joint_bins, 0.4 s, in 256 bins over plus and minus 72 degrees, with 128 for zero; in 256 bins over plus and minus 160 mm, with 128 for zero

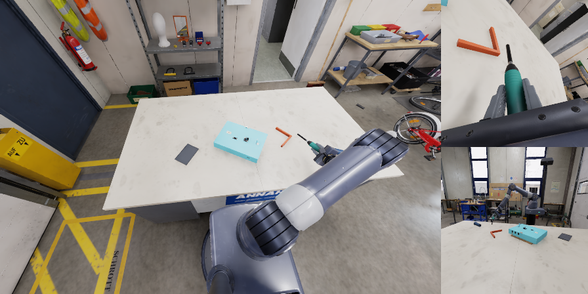R joints 65 75 70 101 52 -27, 477 -488 115, 90 -11 -42, 32 -48 82, 31. Torso joints 586. Base. Head -6 54. Camera 14 144 843, 59 -6 -81, -10 -99 0

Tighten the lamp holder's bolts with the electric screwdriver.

129 127 122 116 132 98 0 128 128 128 128 128 128
